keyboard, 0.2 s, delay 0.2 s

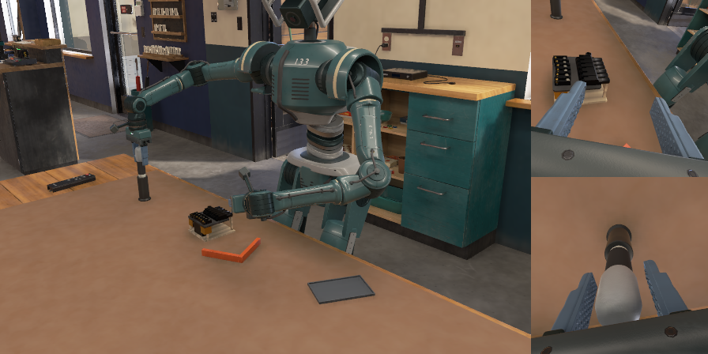R -477 567 1855, 0 100 0, -65 0 76, 52. L -76 563 1413, -25 32 91, 96 0 27, 70. Base. Camera 722, -1 33 94, 100 3 0

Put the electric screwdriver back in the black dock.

R> a1 r27 s2
